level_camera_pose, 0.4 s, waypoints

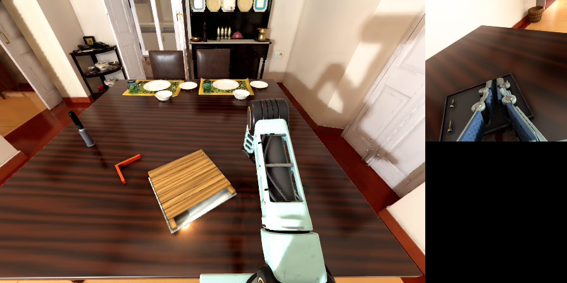R 357 665 390, 65 50 -58, -67 0 -75, 6. Base. Camera 688, 0 66 75, 100 0 0
R589666347565550442433500425006 B500500500

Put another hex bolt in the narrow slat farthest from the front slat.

R584655349561557444435494424000
